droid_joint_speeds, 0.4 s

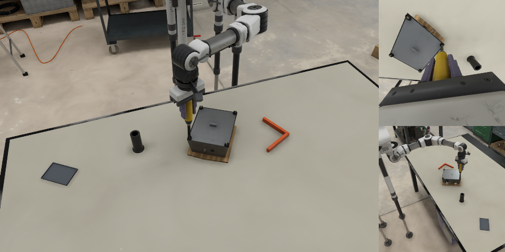R joints -3 100 91 68 80 93 95, 777 -326 226, 0 0 -100, 34 -94 0, 30. Torso joints 640. Base. Camera 1526 -526 954, -67 18 -72, 30 95 -4

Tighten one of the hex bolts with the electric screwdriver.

[0.00, 0.00, 0.00, 0.00, 0.00, 0.00, 0.00, 0.82, 0.000, 0.000, 0.000, 0.000]
